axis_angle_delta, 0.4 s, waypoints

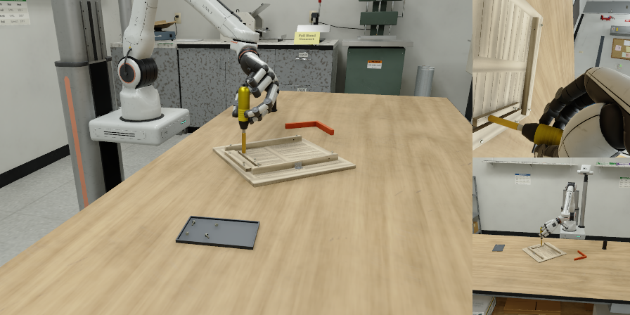R 559 -286 900, -27 -75 -60, 96 -29 -7, 24, tips 22 42 177, 34 89 178, 9 84 178, -14 61 80, -31 59 72. Base. Camera 857 -1341 1167, -28 90 -34, 96 29 -1

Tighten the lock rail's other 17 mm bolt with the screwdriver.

position: 2.4 -0.8 -0.6; rotation: 0.28 0.96 -0.03 12.4; gripper: 1.0; thumb: 0.4 1.5 -0.4; index: -0.1 -0.8 -0.2; middle: 0.0 -0.5 -0.2; ring: 0.0 -0.1 0.0; little: 0.0 0.0 0.1
base: 0.0 0.0 0.0
